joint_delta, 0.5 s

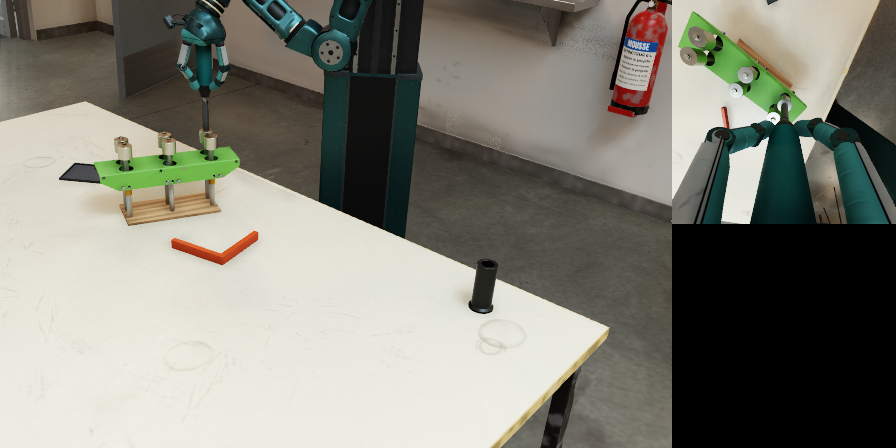R joints 100 11 118 27 -97 147, 64 -379 1050, 0 -1 -100, -56 83 -1, 26, tips 0 -22 152, 19 11 152, -17 10 152. Torso joints 835. Base. Camera 1713 -118 1572, -89 2 -46, 0 100 5

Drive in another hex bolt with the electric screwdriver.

R501497491500509498485t502534479i464467463m533488477 B500500500
